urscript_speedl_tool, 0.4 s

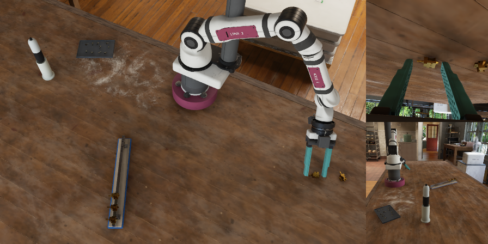R 415 1068 508, -5 76 -64, 100 0 -7, 46. Camera 1848, -1 84 55, 100 1 0

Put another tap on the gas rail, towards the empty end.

speedl(in_tool([0.001, 0.000, 0.004, 0.00, 0.00, 0.00]), a=5)
rq_move(109)
